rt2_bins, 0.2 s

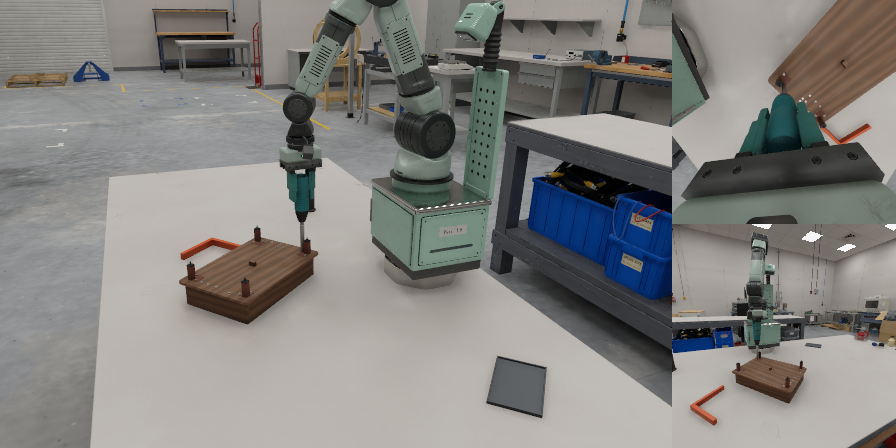R 304 -99 225, 0 0 -100, 100 9 0, 36. Camera 673 1123 659, -33 -87 -37, -94 35 1

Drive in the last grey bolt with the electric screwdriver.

0 128 128 128 128 128 128 254
